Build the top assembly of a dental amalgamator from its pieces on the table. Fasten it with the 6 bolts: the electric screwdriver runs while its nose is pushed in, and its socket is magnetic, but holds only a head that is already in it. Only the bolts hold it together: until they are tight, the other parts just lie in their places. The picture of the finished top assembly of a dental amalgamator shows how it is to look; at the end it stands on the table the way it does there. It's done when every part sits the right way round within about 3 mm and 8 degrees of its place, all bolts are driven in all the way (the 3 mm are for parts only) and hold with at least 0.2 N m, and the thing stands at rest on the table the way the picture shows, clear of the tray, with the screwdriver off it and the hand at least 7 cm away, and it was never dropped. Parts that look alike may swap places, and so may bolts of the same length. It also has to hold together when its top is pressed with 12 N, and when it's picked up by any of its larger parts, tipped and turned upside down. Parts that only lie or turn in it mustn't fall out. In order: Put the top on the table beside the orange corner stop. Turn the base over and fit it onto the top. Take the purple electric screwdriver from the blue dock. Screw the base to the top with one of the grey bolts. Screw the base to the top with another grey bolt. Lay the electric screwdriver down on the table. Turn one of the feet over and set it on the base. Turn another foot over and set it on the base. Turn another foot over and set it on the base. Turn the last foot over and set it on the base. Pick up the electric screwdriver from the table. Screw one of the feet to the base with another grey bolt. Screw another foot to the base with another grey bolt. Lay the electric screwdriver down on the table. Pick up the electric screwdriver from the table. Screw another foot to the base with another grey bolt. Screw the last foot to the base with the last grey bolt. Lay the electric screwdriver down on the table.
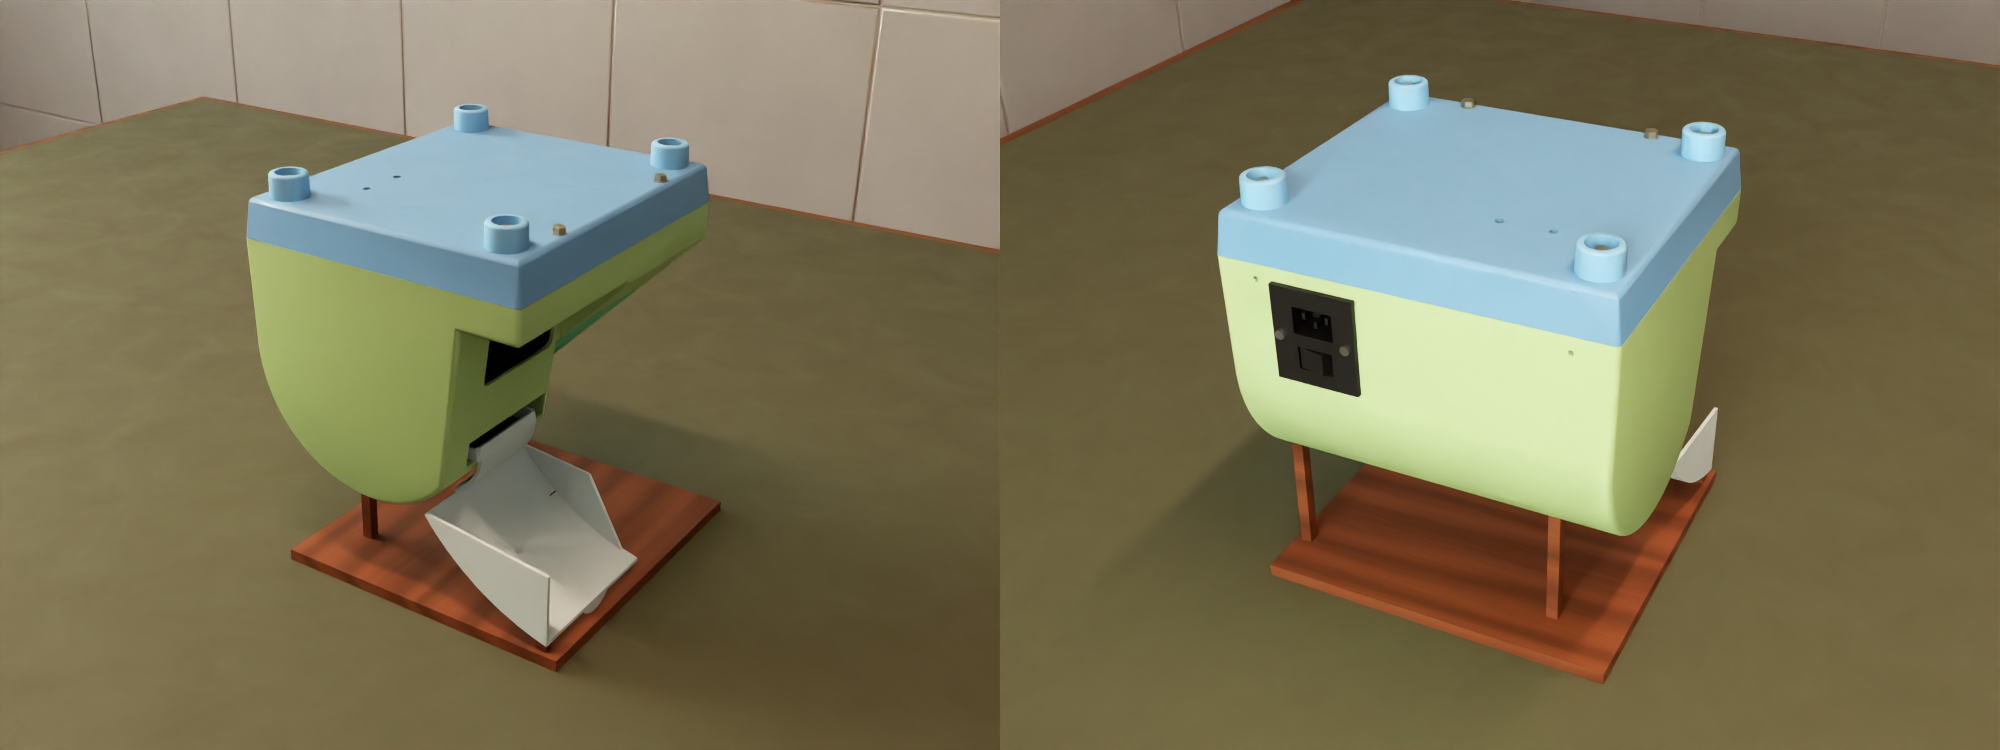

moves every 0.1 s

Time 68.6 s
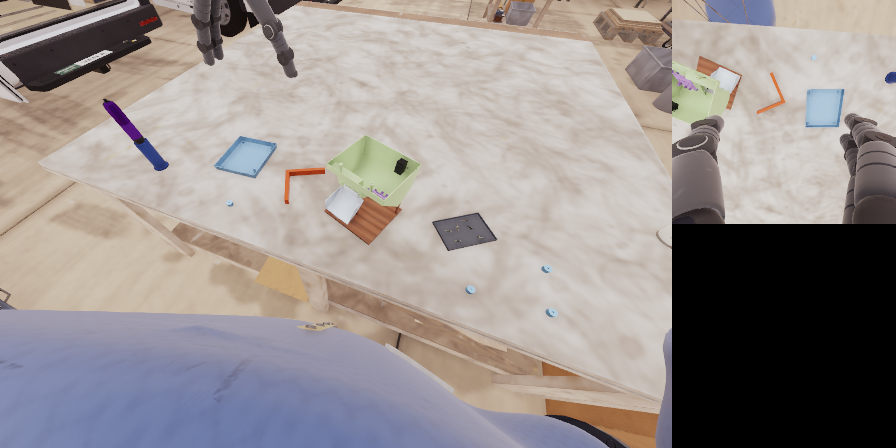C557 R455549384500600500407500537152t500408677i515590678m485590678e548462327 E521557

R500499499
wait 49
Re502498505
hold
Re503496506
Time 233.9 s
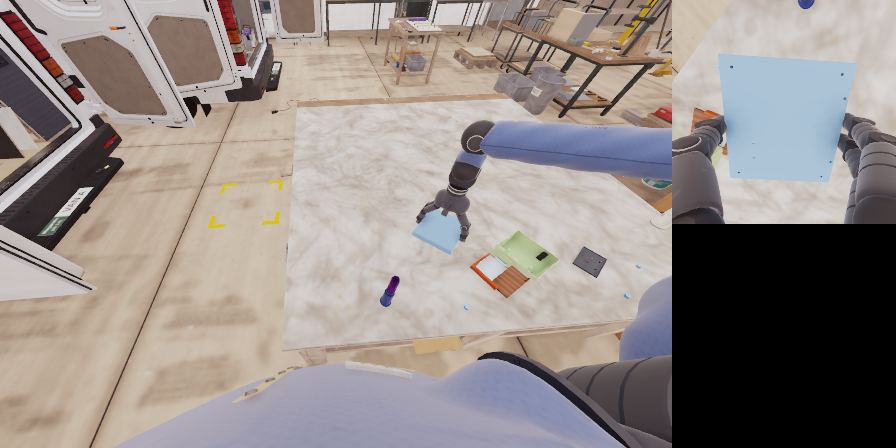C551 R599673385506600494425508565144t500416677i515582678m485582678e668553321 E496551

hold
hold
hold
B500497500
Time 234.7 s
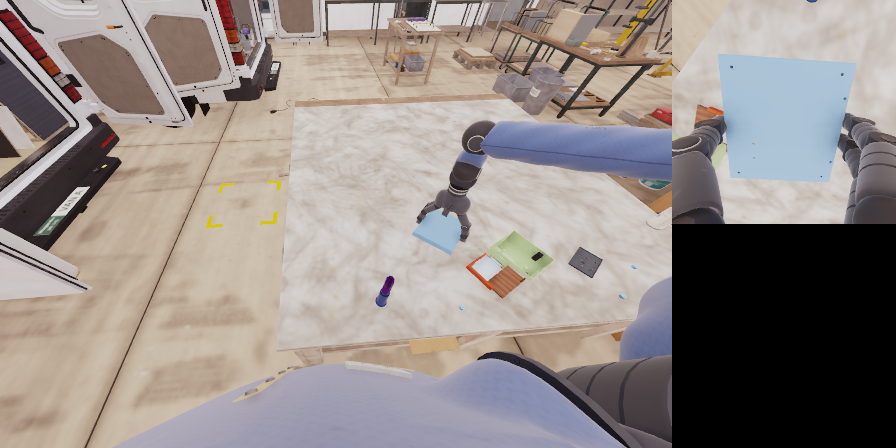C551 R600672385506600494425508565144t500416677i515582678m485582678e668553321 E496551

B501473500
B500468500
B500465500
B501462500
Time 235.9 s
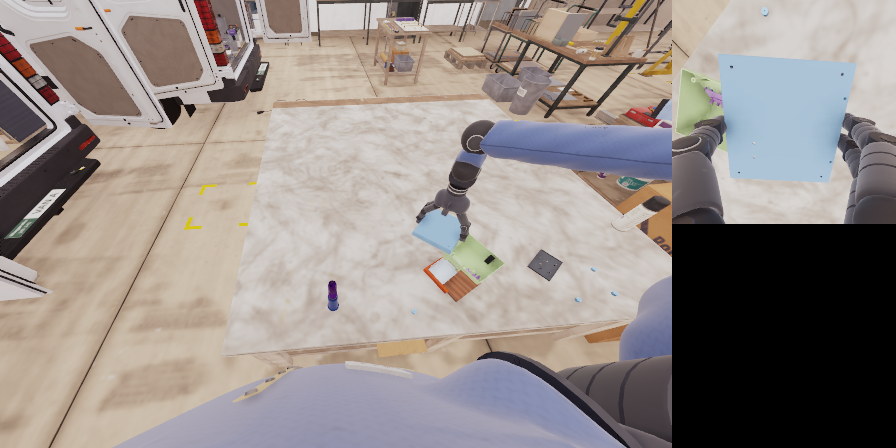C551 R599672385506600494425508565144t500416677i515582678m485582678e666553321 E496551

B500459500
B501463500
B501466500
B500470500
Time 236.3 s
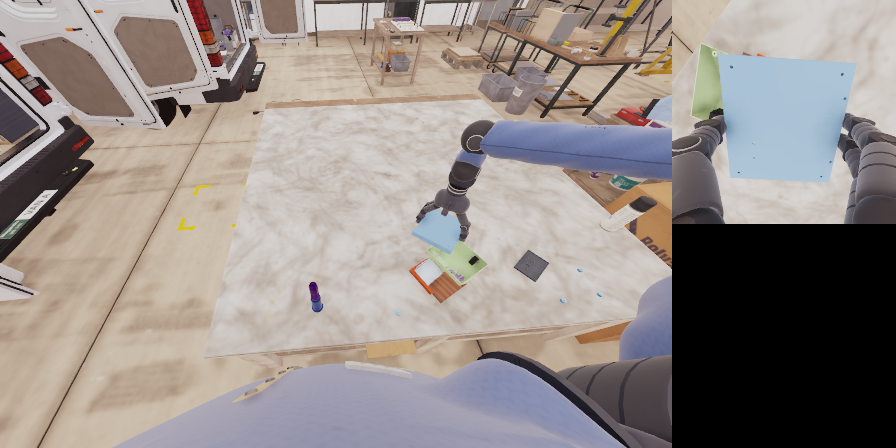C551 R599672385506600494425508565144t500416677i515582678m485582678e666553321 E496551

B500474500
B500479500
B500483500
B500489500
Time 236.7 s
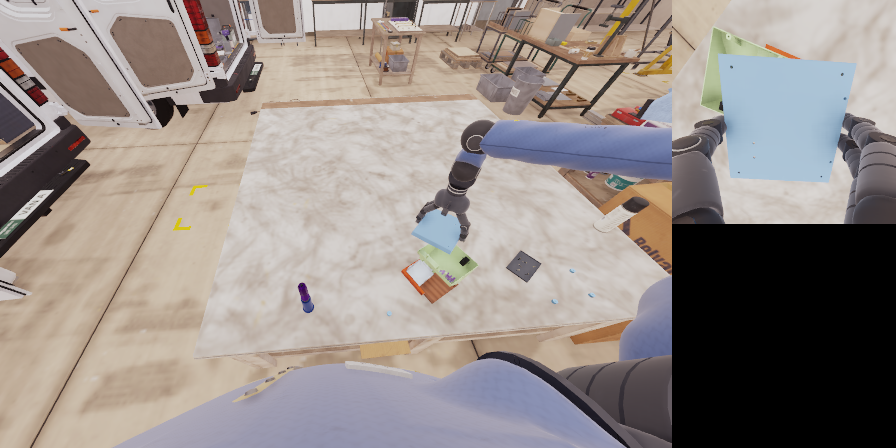C551 R598672385506600494425508565144t500416677i515582678m485582678e667553322 E496551

B500494500
hold
hold
hold
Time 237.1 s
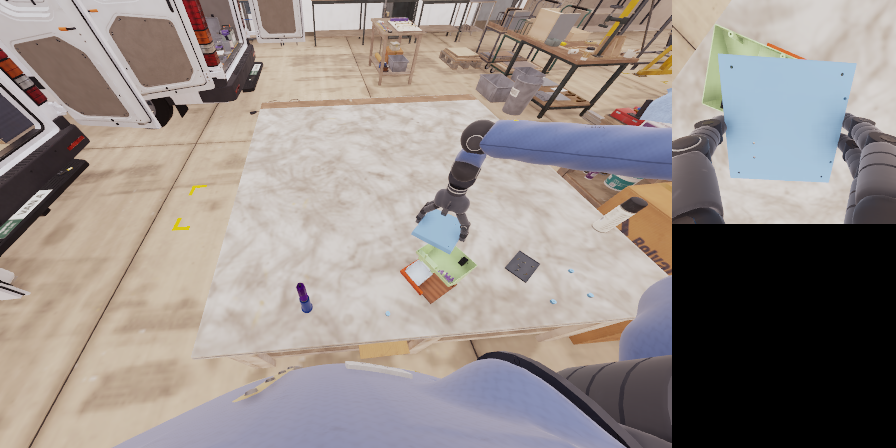C551 R599672385506600494425508565144t500416677i515582678m485582678e668553322 E496551

hold
hold
hold
hold
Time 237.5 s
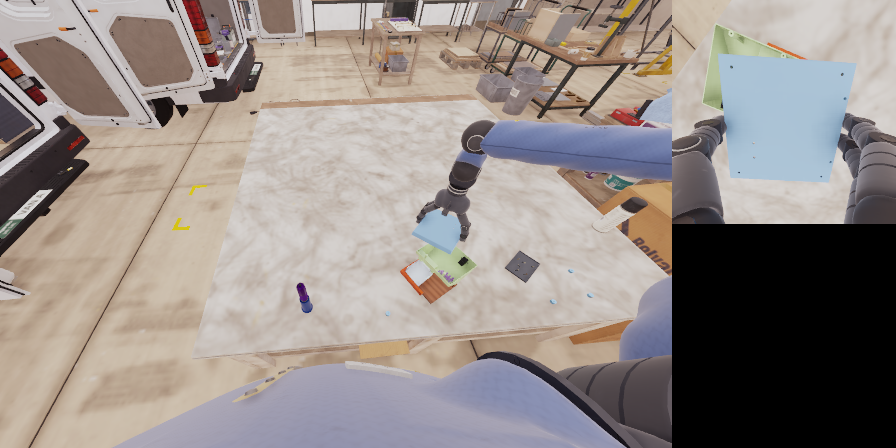C551 R599672385506600494425508565144t500416677i515582678m485582678e668553321 E496551

hold
hold
hold
hold
hold
hold
hold
hold
hold
Rt500534505
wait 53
Ri500471504
hold
hold
hold
hold
hold
hold
hold
hold
hold
hold
hold
hold
hold
hold
hold
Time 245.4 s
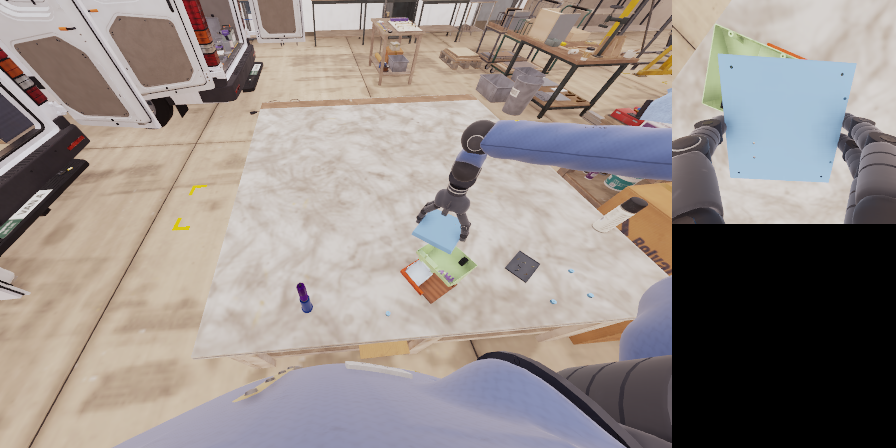C551 R599672385506600494425508565144t500416677i515582678m485582678e668553321 E496551

R499498498500498500500
R500498496500496500500e501494499
R500499494500493500500e501488498
R500499493501490501500e502486497
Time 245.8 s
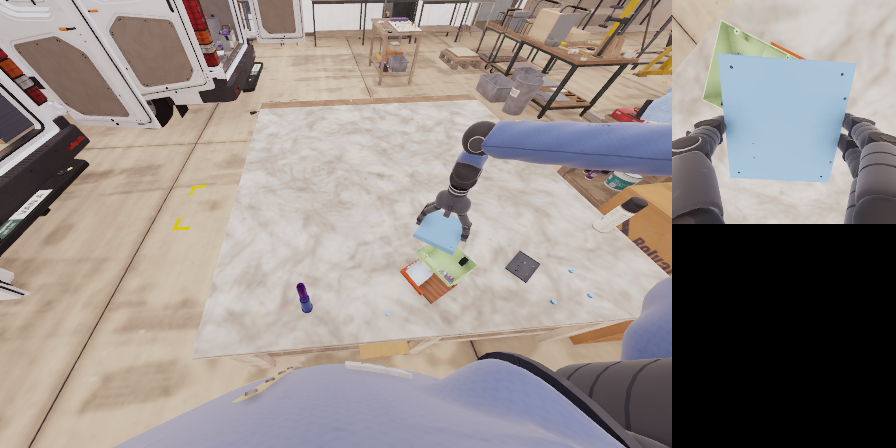C551 R599672384506600495420508559144t500416677i515582678m485582678e669549321 E496551

R502499490500486501500e504488494
R503497489500483501500
R503501486500482501500
R503499487500482502500
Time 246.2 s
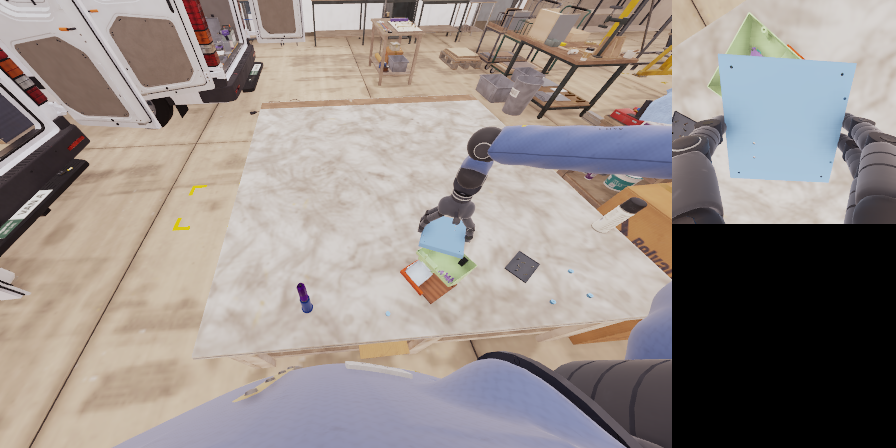C551 R601673380505600497407506537144t500416677i515582678m485582678e671547318 E496551

R503499487500482502500e508499487
R502499487500481501500
R501498487501481501500
R503499487500482501500
